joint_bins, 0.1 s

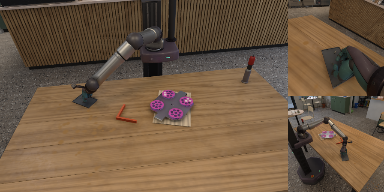R joints 27 75 -38 64 -5 54 135, 371 -532 18, 8 -33 -94, -97 -24 0, 5, tips 18 33 106, 18 61 108, 6 44 74, -10 41 66, -21 39 60. Torso joints 665. Base. Camera 1455 -187 877, -78 5 -62, 10 99 -4

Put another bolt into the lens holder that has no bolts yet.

128 129 128 128 128 127 128 13 128 128 128 128 128 128 128 128 128 128 128 128 128 128 128 128 128 128 128
